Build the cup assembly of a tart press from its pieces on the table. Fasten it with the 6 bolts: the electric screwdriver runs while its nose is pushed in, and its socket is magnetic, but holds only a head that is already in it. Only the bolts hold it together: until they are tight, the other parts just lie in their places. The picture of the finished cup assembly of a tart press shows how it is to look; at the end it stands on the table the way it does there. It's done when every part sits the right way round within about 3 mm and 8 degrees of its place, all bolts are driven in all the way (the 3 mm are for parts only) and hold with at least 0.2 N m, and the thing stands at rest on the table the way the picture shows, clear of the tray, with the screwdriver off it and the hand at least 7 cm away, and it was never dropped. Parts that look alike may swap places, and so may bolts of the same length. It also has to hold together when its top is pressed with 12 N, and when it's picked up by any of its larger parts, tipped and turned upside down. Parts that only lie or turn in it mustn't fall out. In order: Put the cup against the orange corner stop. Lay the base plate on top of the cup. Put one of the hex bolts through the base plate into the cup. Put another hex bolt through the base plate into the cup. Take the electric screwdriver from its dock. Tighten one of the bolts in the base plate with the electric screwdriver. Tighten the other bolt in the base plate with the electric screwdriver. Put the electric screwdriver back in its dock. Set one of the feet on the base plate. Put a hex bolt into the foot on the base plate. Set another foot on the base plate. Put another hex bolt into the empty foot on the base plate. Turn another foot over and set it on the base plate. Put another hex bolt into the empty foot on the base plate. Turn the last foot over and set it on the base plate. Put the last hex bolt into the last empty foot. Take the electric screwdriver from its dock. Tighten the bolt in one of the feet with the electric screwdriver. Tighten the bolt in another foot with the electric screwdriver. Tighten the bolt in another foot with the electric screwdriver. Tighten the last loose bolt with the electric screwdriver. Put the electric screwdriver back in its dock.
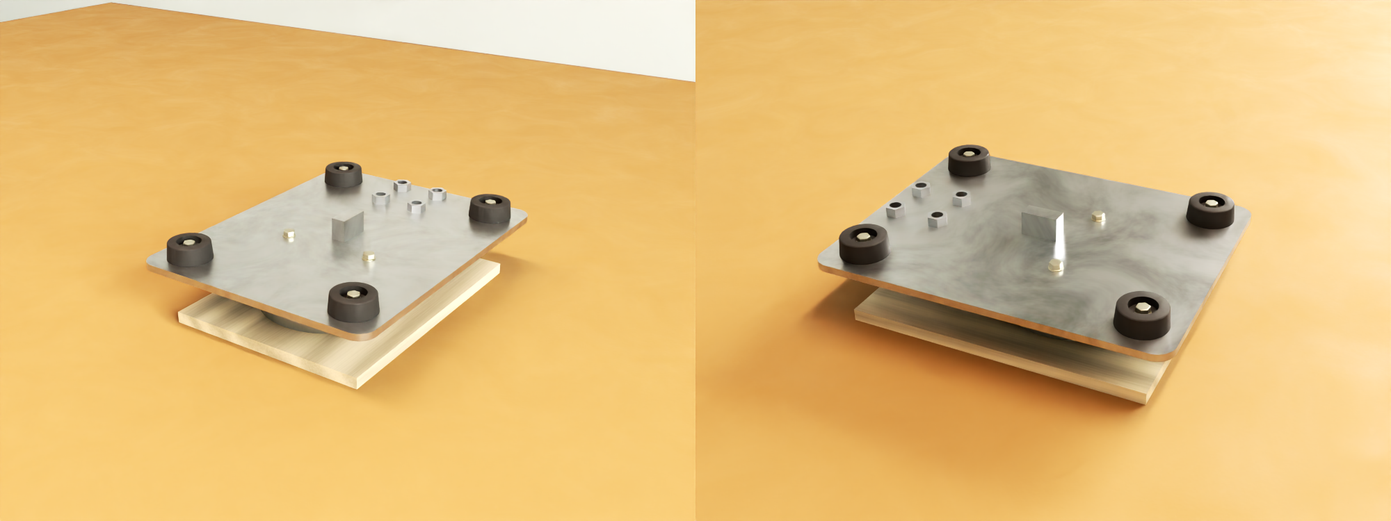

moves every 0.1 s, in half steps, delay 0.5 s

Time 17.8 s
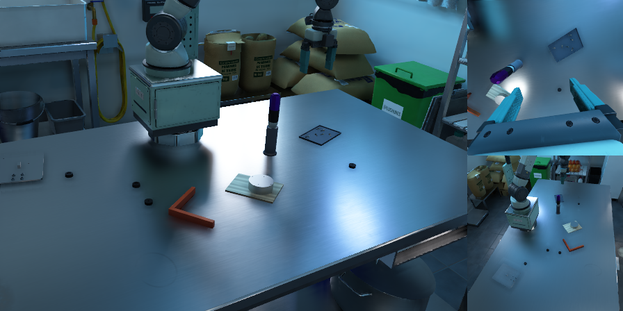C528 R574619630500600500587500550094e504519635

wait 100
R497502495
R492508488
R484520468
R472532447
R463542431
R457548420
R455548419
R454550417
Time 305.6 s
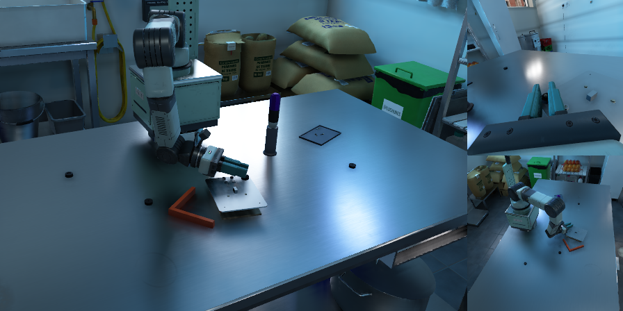C528 R520674555597517480480500402019e455585548

hold
hold
hold
hold
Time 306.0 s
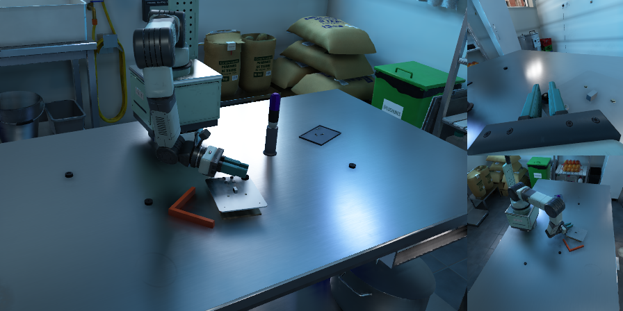C528 R520674555597517480480500402018e455585548

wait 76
R500496500
R500490500
R500480500
R500468500
R492464498500500502500
R477478493501502506500
R458496487503502515500
R437504481505502524500e491446512
R421506477506502532500
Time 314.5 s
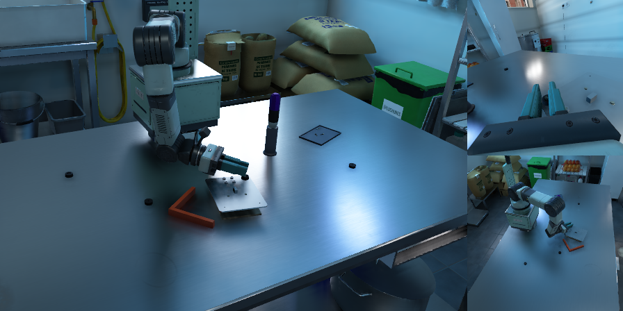C528 R520672555597517480480500402018e455583549

R420508481507502536500
R422508482508502538500
R429506485509502537500
R433504488509502537500
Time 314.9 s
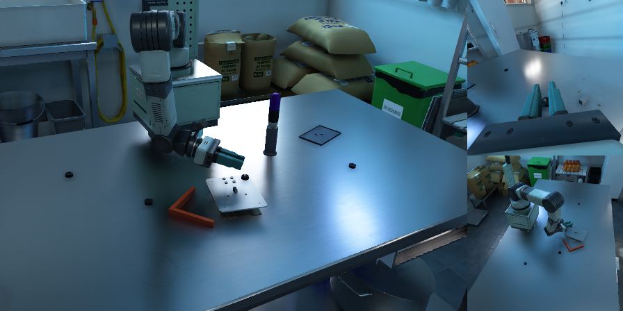C528 R515667554595523480479500402018e453574550

R435506491508502538500
R434506492510502539526
R438506493511502537500
R440506494509502537500
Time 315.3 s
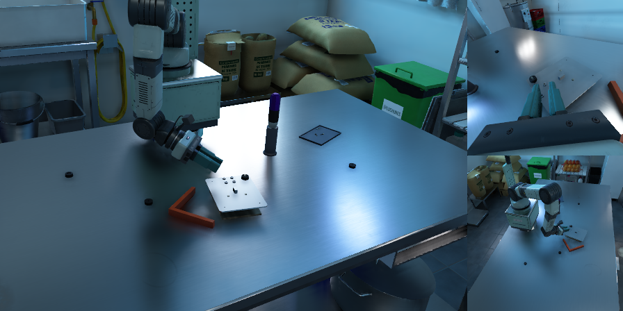C528 R498669550586548480477500403018e452560555

R442506496509502537500
R441504498509502537500
R439506498508502538500
R437508497510502539500
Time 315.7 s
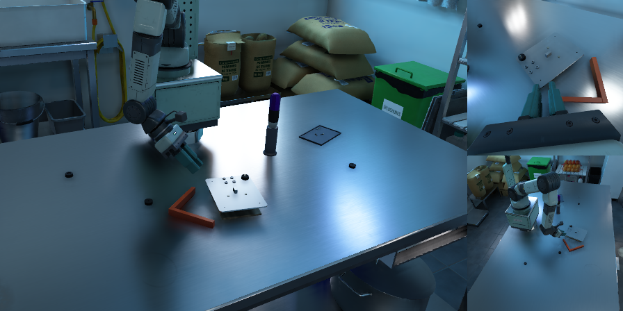C528 R483670547569571483476500403018e456548561

R439506500511502537500
R436506503511502537500
R434506505511502537500e550510504
R432506504511502537500
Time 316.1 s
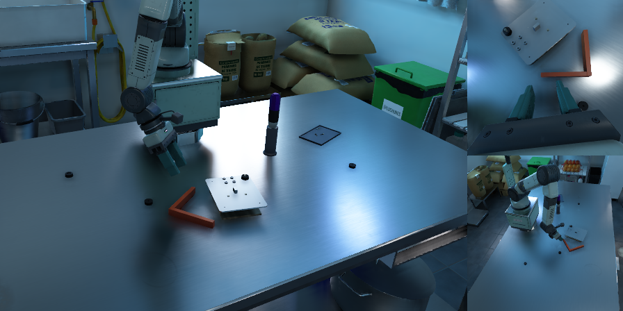C528 R470671547546588488474500403044e461541566

R427508505511502537500
R419508508510502539500
R410508512511502537500
R405508515510502531500
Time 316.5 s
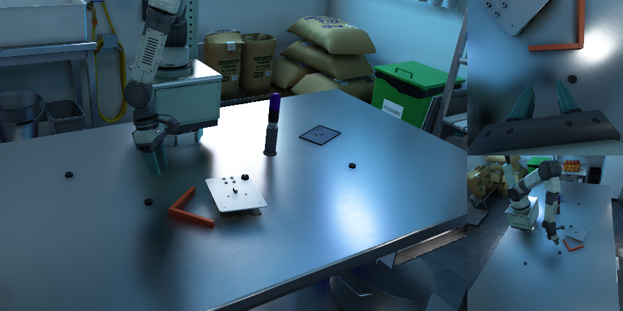C528 R456672547520598494473500404044e468539568

R396510519506502522500
R393510525504504511500
R394510527501504504500
R401510526
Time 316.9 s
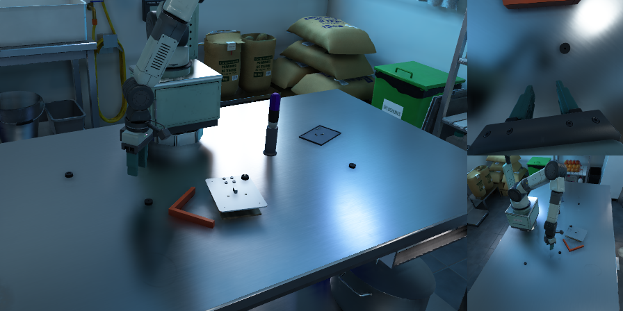C528 R439674548492600503471500404044e480545567

R404510529500502500500
R408510530500504500500
R425510527e419504497
R448510522500502500500
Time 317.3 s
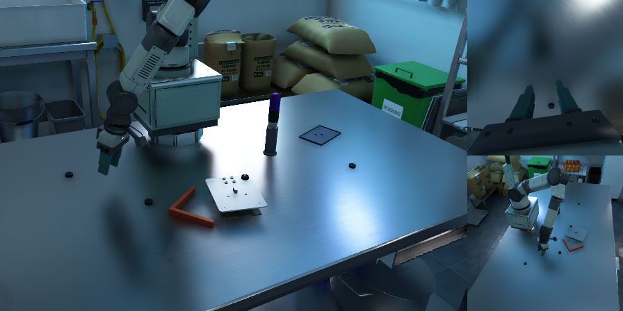C528 R417676552476597508469500405044e475552562

R473512511
R489514504
R498512502
R500508500
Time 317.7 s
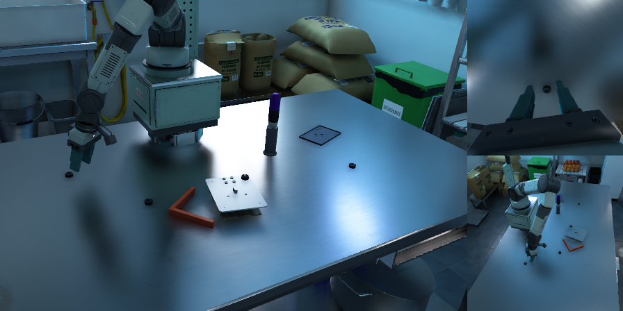C528 R395678559476597509467500406044e452552558

hold
hold
hold
hold
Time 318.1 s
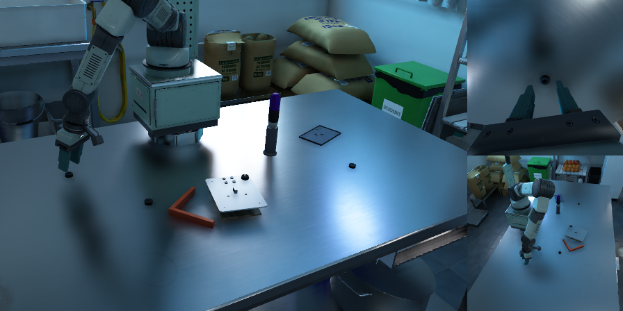C528 R388681562476597509466500406044e443553558

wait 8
R500500500500500500490
R500500502498500498500
R498500502498500491500
R498500500495500485500
R498502500492500480500
R498506500492500480500
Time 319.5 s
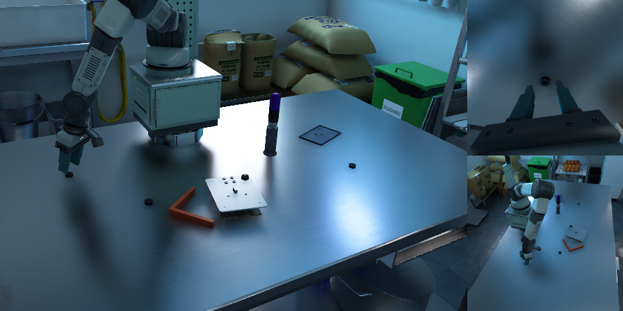C528 R388682562476597509466500406044e442554558

R498508500493500482500
R500510500495500485500
R500510500496500489500
R500512500497500493500
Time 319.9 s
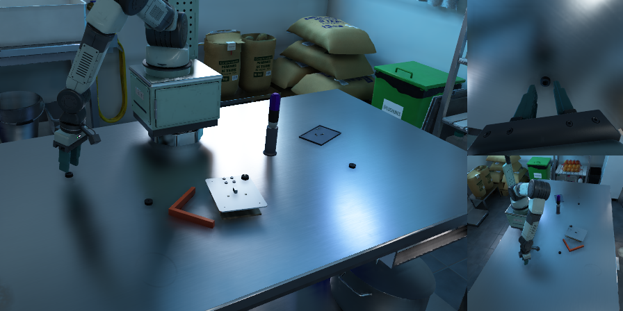C528 R388682562483598506466500406034e437552560

R498512500499500496500
R500510500499500496500
R500510500
R500510500
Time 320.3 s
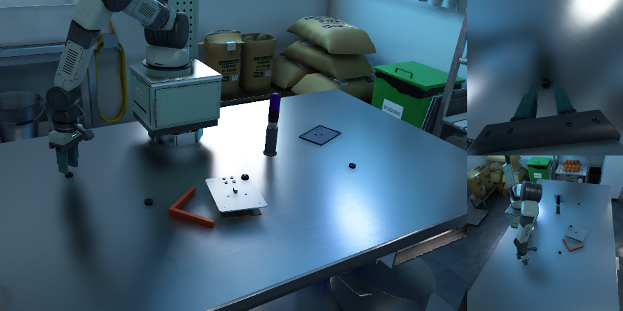C528 R388684562496600502466500406034e426551563

R500510500
R500508500
R500506500
R500504500
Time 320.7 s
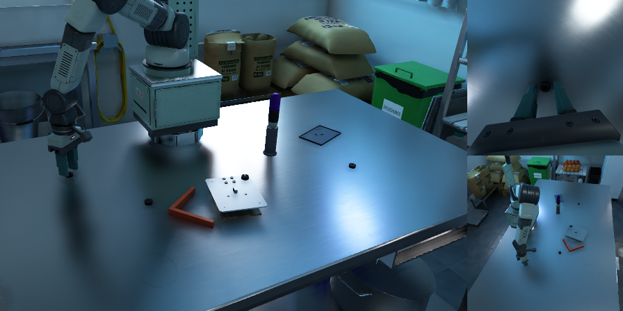C528 R388686562499600500466500406034e422553563

R498504500
R498504500
R500506500
R502506500
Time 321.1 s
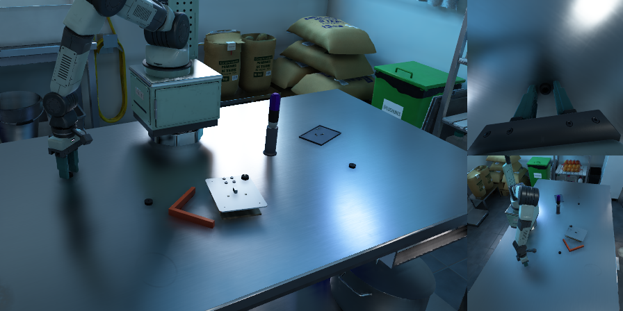C528 R388688562500600500466500406034e421555563

R500500500
hold
hold
hold
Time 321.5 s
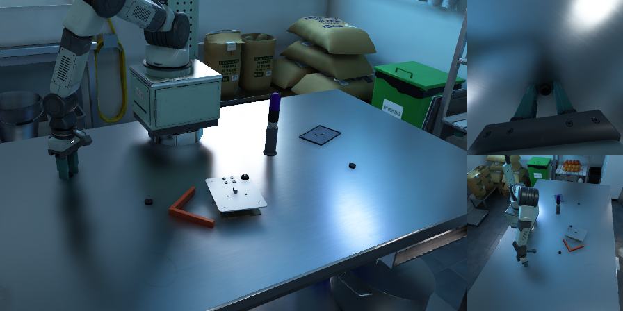C528 R387689562499600500466500406034e420555563

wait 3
R500500500500500500494
hold
hold
R502500500500500500494
R500500500500500500494
R500500500500500500494
hold
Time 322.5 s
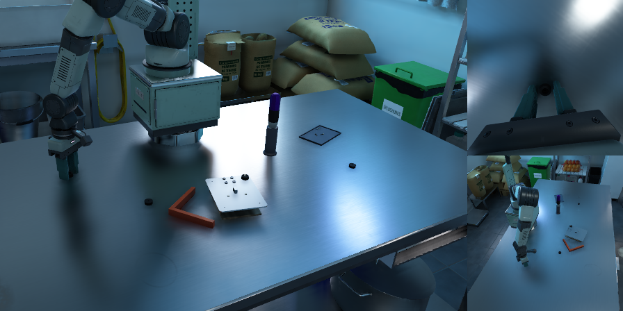C528 R387689562499600500466500406034e420556563

hold
R500500500500500500494
hold
hold
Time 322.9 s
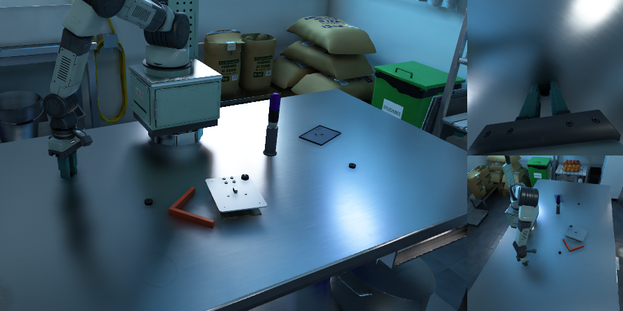C528 R387689562499600500466500406022e420555563

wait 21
R500494500
R500484500
R504474499
R511468496500496500500
R535472491500488498500
R559482482500480498500
R579486473500472500500
R594488468500466500500
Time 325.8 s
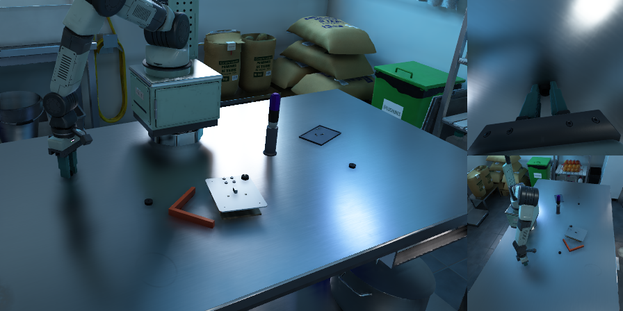C528 R388688562499600500466500406022e421554563

R599488467500464500500
R603486464500462500500
R603486464500462500500
R599488465500464500500
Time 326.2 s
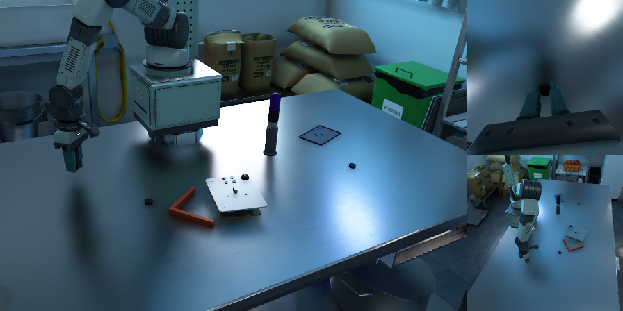C528 R395682560500600500474500403022e427549564

R599490465500464500500
R601490466500464500500
R601490466500464498500
R601492466500464498500
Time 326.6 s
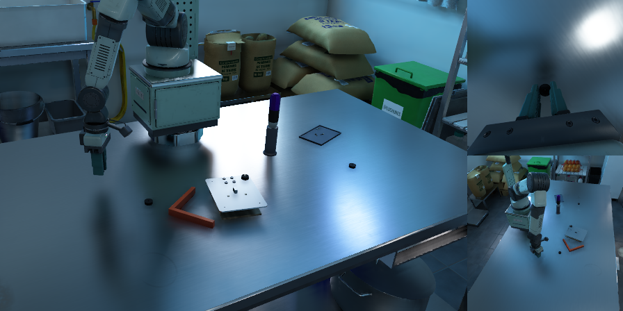C528 R416679552500600500501500400022e442544564

R601494466500464500500
R605492465500462500500
R601492466500464500500
R601496464498464500500
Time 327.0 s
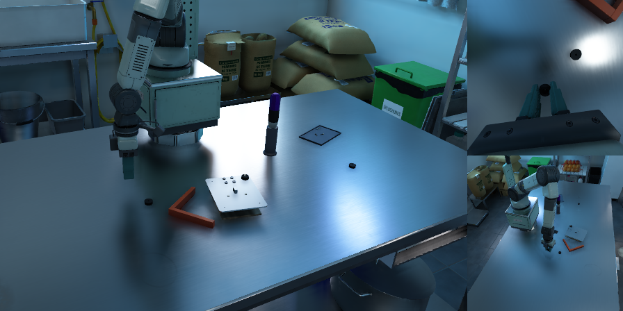C528 R438677544499600500529500404022e461542565

R601496464498464500500
R603496464500464498500
R603496464500462498500e561528519
R603496464500462500500
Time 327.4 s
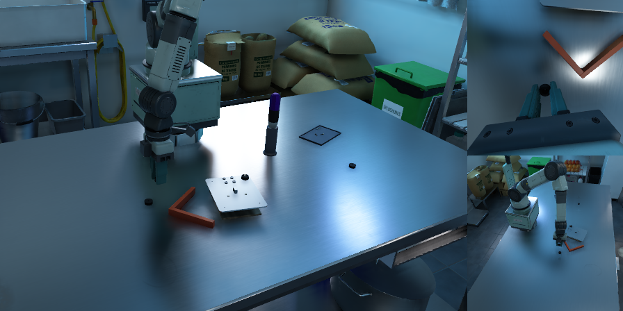C528 R461675536500600500554500416022e480543569

R601498466500464500500
R601500466498464500500
R603500466498464500500
R598502469500466500500
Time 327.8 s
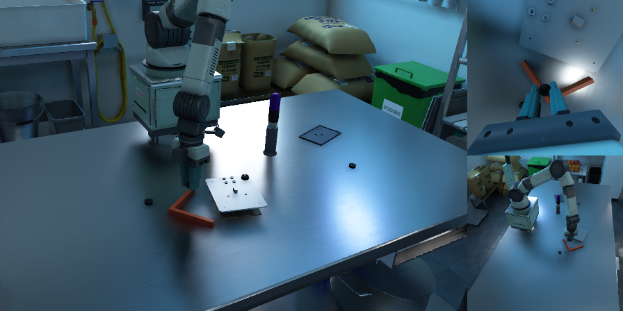C528 R483674528500600500575500434022e493547573

R585502473500470498500
R568504477500476498500
R538508485498486500500
R515512495498494500500
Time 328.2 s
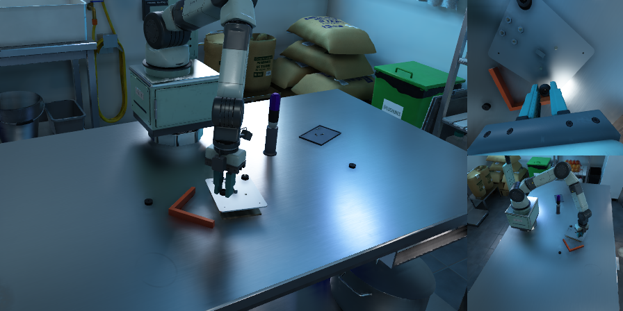C528 R506673520500600500591500458022e505555576

R502512498
hold
R500502498
hold
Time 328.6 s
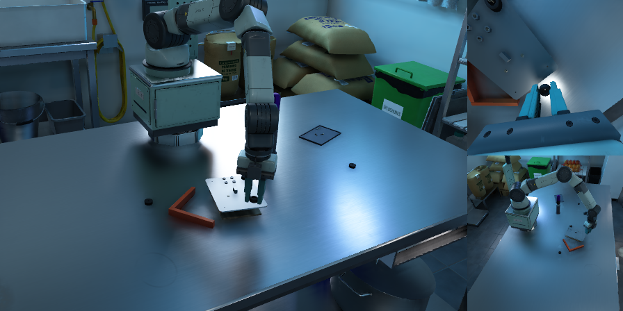C528 R525674514500600500598500480022e510563576

hold
hold
hold
hold
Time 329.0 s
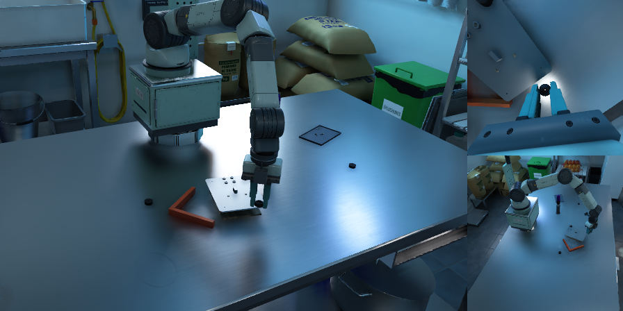C528 R527676514500600499598500483022e511566576

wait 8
R500500502
R501500506
R501500515
R502502531
R506506542
R506510540
R503512527502500500500
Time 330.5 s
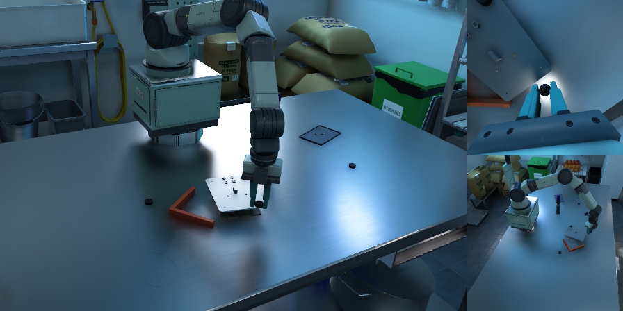C528 R527676514500600499598500483022e511566576

R503512515
R501508506
hold
hold
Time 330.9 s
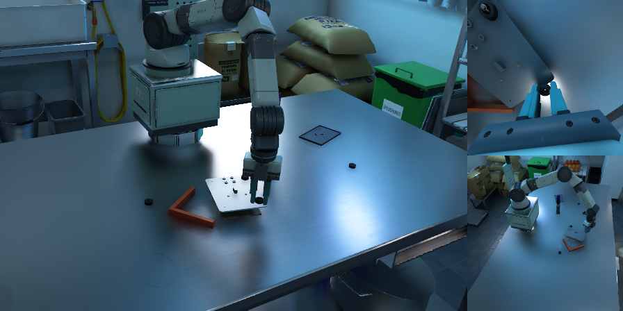C528 R527677520500600499598500483022e513563578

hold
hold
hold
hold
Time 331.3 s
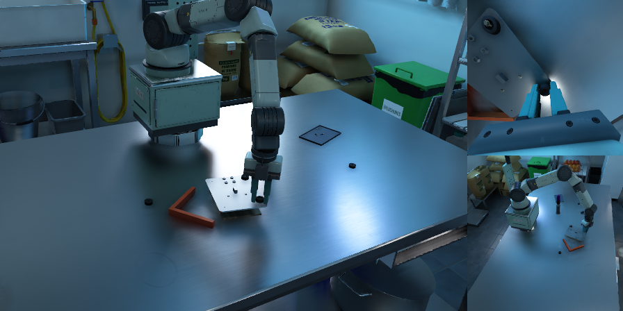C528 R528679524500600500598500483022e514562579

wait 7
R500504498
R500506498
R500508500
R500508500
R500508500
R500500500
hold
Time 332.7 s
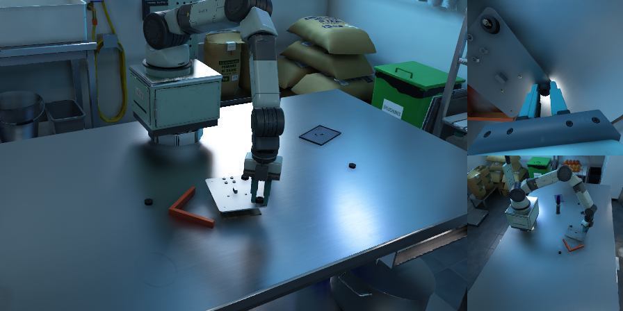C528 R528679523500600500598500483022e514563579

hold
hold
hold
hold
hold
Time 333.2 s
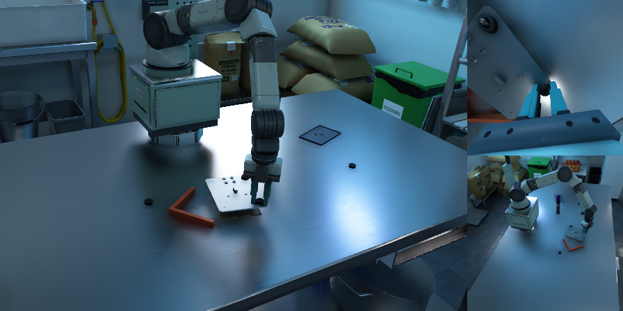C528 R528680523500600500598500483022e514564579

hold
R500500500500500500514
R500500500500500500513
hold
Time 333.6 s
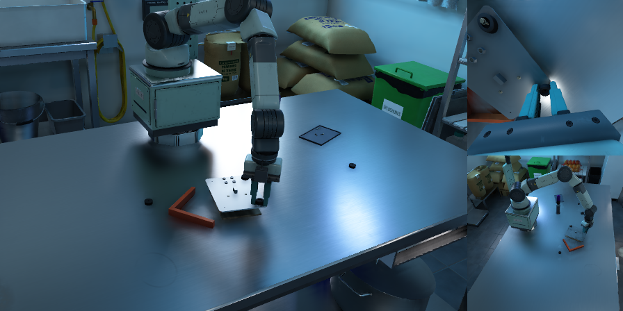C528 R528680523500600500598500483022e514564579

hold
hold
hold
hold
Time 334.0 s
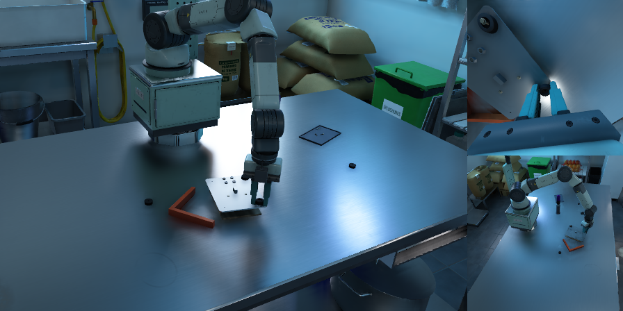C528 R528680523500600500598500483022e514564579

hold
hold
hold
hold
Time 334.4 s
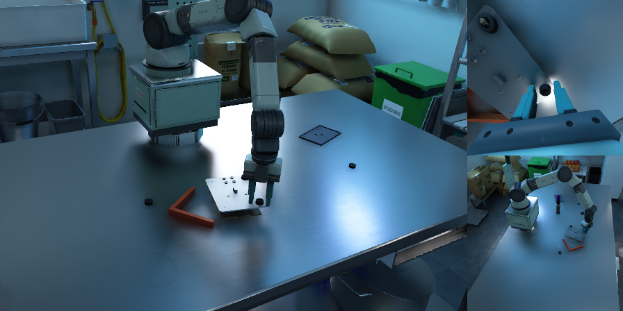C528 R528680523500600500598500483035e514564579

hold
hold
hold
hold
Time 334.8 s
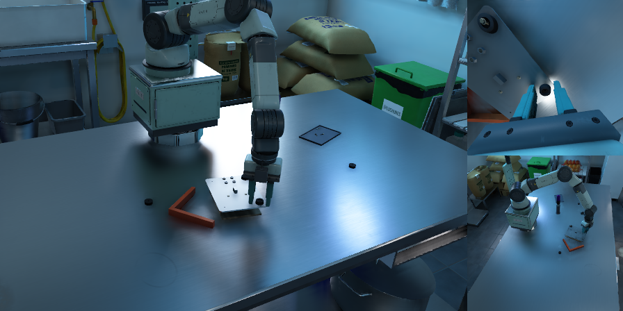C528 R528680523500600500598500483035e514564579

hold
hold
hold
hold
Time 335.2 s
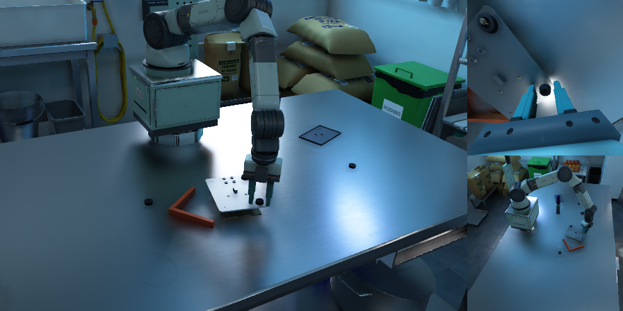C528 R528680523500600500598500483035e514564579

hold
hold
hold
hold
hold
